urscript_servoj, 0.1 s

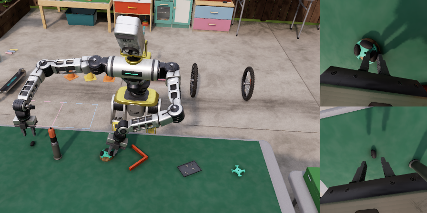R joints 63 83 -76 80 -91 77 -9, 381 -549 89, 0 0 -100, -11 99 0, 42. L joints 76 13 -103 91 -105 54 -95, 408 -70 30, 6 -34 -94, -6 94 -35, 20. Torso joints 391. Base. Camera 1525 248 1286, -78 -4 -62, -9 99 5
servoj([1.1009, 1.4446, -1.3267, 1.3971, -1.5898, 1.3470, -0.1657]) # right
rq_move(159) # right
servoj([1.3225, 0.2267, -1.7952, 1.5811, -1.8308, 0.9459, -1.6506]) # left
rq_move(208) # left
set_torso([0.391])
set_base([0.000, 0.000, 0.0000])

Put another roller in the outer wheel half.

servoj([1.1010, 1.4438, -1.3266, 1.3963, -1.5898, 1.3473, -0.1658]) # right
servoj([1.3181, 0.2239, -1.7910, 1.5664, -1.8089, 0.9490, -1.6711]) # left
rq_move(219) # left
